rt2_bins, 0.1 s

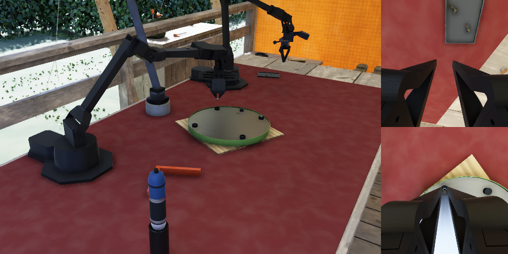R 226 94 86, -17 29 -94, 87 49 0, 8. L 266 706 103, 7 0 -100, -29 96 -2, 26. Camera 879 -1085 589, -50 75 -43, 83 55 0

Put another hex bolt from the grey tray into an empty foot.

0 128 128 128 128 128 128 242 119 131 125 127 131 141 156
